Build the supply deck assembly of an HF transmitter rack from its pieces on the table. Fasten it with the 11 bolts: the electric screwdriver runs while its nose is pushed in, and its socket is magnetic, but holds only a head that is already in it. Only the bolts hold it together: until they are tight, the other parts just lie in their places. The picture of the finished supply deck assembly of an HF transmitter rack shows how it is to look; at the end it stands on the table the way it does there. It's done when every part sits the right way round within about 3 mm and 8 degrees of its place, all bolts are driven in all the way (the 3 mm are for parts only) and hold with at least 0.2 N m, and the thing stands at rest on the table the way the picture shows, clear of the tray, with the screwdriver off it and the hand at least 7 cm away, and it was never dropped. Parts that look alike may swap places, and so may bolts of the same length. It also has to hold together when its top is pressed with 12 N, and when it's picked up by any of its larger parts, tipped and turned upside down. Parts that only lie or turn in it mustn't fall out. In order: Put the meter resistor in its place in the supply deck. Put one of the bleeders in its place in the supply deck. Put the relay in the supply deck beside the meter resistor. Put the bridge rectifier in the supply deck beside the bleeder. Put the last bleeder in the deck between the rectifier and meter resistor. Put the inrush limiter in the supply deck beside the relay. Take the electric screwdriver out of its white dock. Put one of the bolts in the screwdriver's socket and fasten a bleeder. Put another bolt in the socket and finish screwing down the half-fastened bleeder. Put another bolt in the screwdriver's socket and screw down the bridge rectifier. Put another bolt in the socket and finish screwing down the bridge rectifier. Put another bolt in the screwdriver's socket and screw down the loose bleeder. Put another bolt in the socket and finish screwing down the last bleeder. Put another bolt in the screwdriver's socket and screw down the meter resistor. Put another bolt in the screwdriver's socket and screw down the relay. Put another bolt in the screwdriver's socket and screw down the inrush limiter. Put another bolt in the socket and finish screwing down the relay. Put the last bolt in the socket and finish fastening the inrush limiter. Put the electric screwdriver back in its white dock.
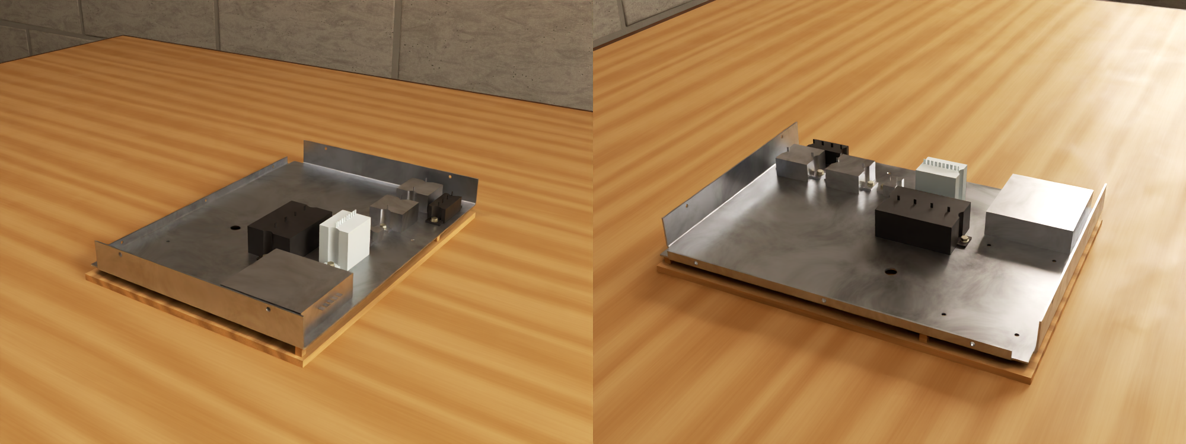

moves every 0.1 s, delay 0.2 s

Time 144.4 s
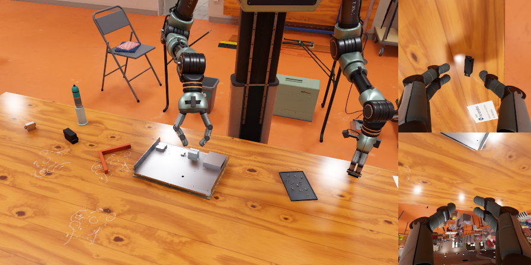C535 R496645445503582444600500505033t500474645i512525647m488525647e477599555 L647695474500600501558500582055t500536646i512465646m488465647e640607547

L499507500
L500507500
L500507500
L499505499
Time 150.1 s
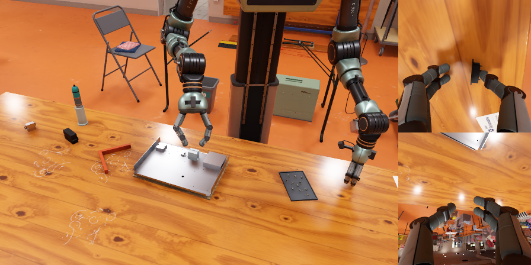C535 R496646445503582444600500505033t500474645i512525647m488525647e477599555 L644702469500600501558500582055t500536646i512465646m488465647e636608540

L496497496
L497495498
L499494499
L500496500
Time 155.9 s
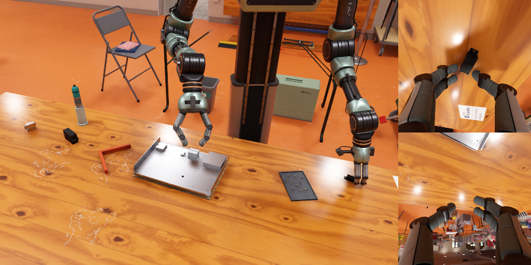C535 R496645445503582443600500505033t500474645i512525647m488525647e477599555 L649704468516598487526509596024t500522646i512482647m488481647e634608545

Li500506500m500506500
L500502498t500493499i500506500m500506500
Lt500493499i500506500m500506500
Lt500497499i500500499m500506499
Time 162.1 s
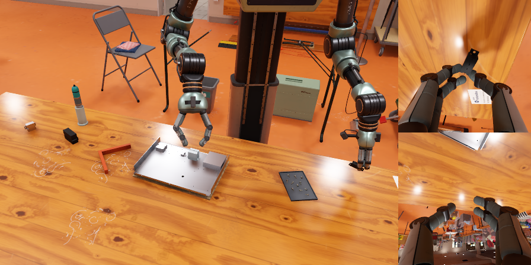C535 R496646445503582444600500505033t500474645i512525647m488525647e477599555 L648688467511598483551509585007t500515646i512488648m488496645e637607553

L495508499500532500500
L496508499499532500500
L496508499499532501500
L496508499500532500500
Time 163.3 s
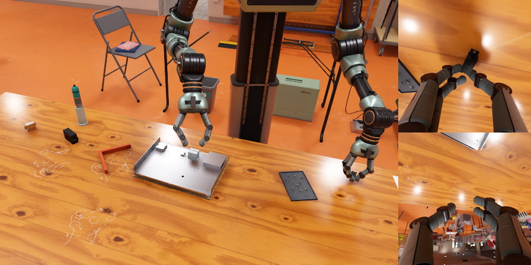C535 R496646445503582444600500505033t500474645i512525647m488525647e477599555 L642701466486598485596510475007t500515646i512488648m488496645e641607544

hold
Li500510496
L500501501
hold
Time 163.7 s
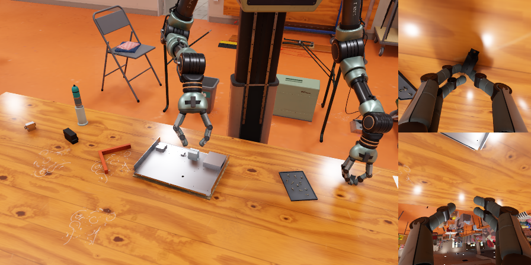C535 R496645445503582444600500505033t500474645i512525647m488525647e477599555 L642704466486598485596510474007t500515646i512488648m488496645e641607543

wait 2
Lt500495498i500509497
Lt500498499i500504499
Lt500501500i500499500
Lt500502500i500498500m500498500
Lt500503500i500497500m500496500
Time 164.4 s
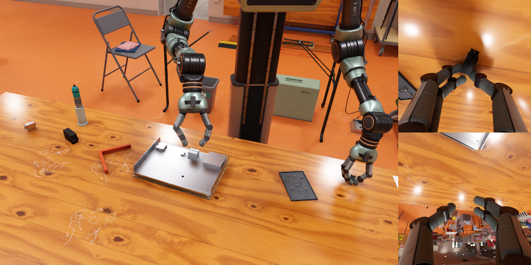C535 R496646445503582444600500505033t500474645i512525647m488525647e477599555 L642704466486598485596510474007t500516646i512487648m488496645e641607543

Lt500505500i500496499m500495500
Lt500512500i500489499m500485501
Lt500514500i500489499m500485501
Lt500513501i500494500m500487502
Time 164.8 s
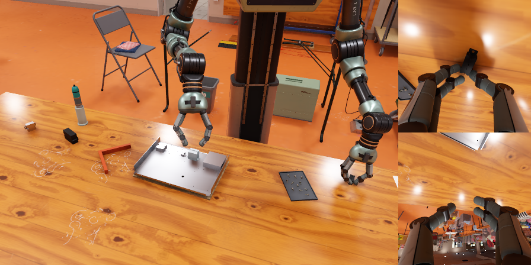C535 R496646445503582444600500505033t500474645i512525647m488525647e477599555 L642704466486598485596510474012t500517645i512484647m488492645e641607543

Lt500510501i500499500m500493501
Lt500508501
hold
hold
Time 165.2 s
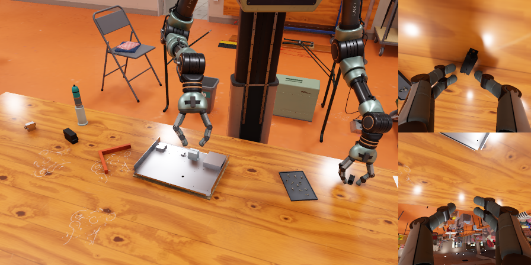C535 R496646445503582444600500505033t500474645i512525647m488525647e477599555 L642704466486598485596510474035t500529645i512476647m488477646e641607543

Lt500504502
L501500501
L501498501t500503502
L501496501
L501493501t500501501
L500489501t500495499
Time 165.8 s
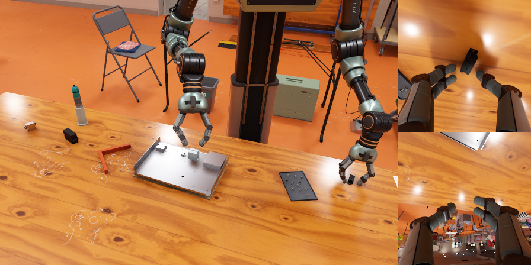C535 R496646445503582444600500505033t500474645i512525647m488525647e477599555 L642703466486598485596510474037t500531646i512476647m488477646e641607543

L500484501t500493499
L500481501
L500483501
L500489501
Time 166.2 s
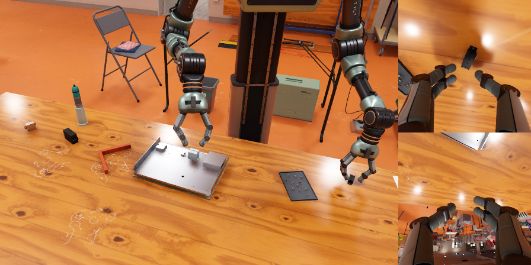C535 R496646445503582444600500505033t500474645i512525647m488525647e477599555 L642697466486598485596510474032t500526646i512476647m488477646e642607547

L500494501
hold
hold
hold
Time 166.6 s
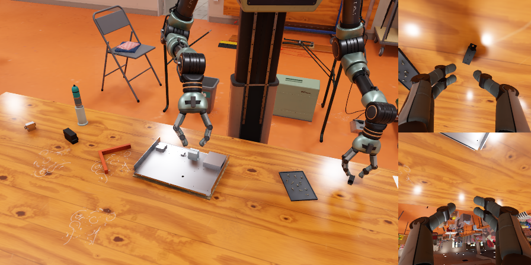C535 R496646445503582444600500505033t500474645i512525647m488525647e477599555 L642694466486598485596510474031t500525646i512476647m488477646e643606548

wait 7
L500499501500496500500
L501499502502490500500
L501499503504482501500
L501499502506475501500
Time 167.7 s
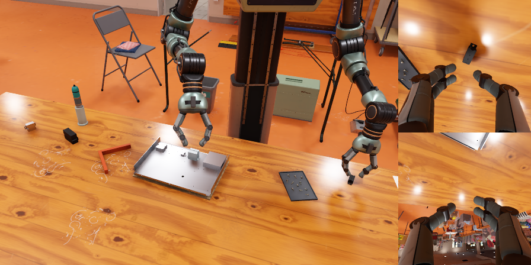C535 R496646445503582444600500505033t500474645i512525647m488525647e477599555 L642694466487598485597510478031t500525646i512476647m488477646e643606548

L500500503507470501500
L501500503506469501500
L501499504506468501500
L501499504506467500500
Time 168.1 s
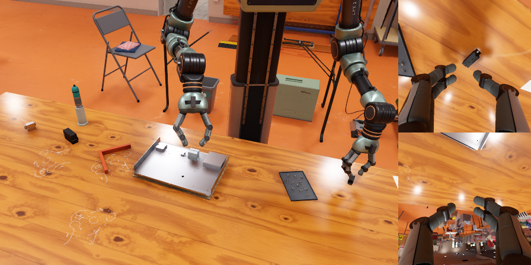C535 R496646445503582444600500505033t500474645i512525647m488525647e477599555 L643694467491599490597511522031t500525646i512476647m488477646e641607547

L501499503506467500500
L501500503506467500500
L501499503505467499500
L501499503504467498500
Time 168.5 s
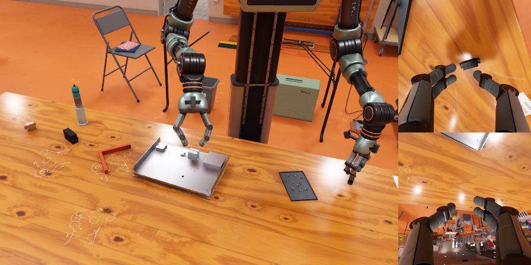C535 R496646445503582444600500505033t500474645i512525647m488525647e477599555 L644694468495600495575507566031t500525646i512476647m488477646e640607545

L501499503504467498500
L501499503504467498500
L501499503504467497500
L501500504503467496500
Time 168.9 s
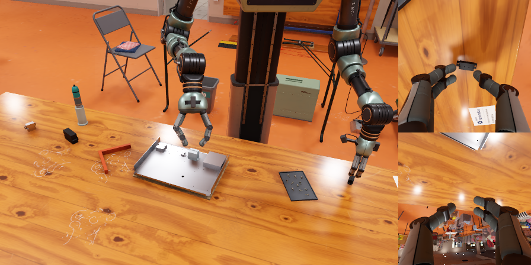C535 R496646445503582444600500505033t500474645i512525647m488525647e477599555 L644694469499600499534501594031t500525646i512476647m488477646e638608544

L501500504503466496500
L501500504502467496500
L501499503502467495500
L500499503501466495500
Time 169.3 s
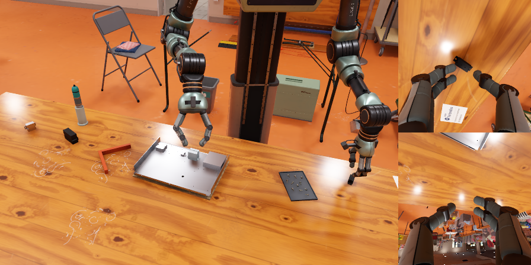C535 R496646445503582444600500505033t500474645i512525647m488525647e477599555 L645694471504600504486496599031t500525646i512476647m488477646e636608542

L500499503501466495500
L501500504501467494500
L502499503500467493500
L501499503499467493500
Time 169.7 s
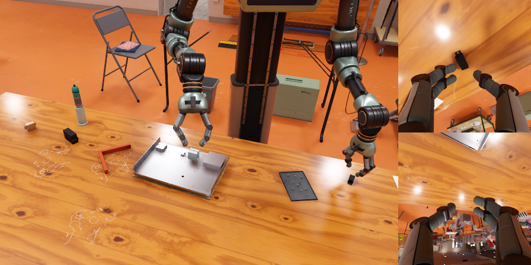C535 R496646445503582444600500505033t500474645i512525647m488525647e477599555 L645694472509599509440498580031t500525646i512476647m488477646e634608541

L500500503499468493500
L501500503499471494500
L501499503499474494500
L501499502499480495500
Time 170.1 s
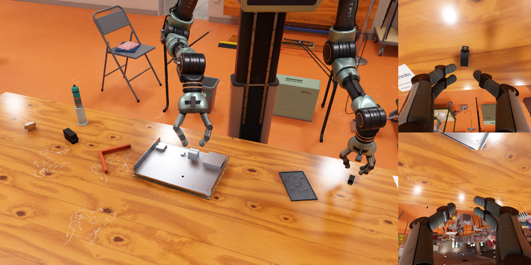C535 R496646445503582444600500505033t500474645i512525647m488525647e477599555 L646694473513598513411506545031t500525646i512476647m488477646e632608539

L501499502500488497500
hold
hold
hold
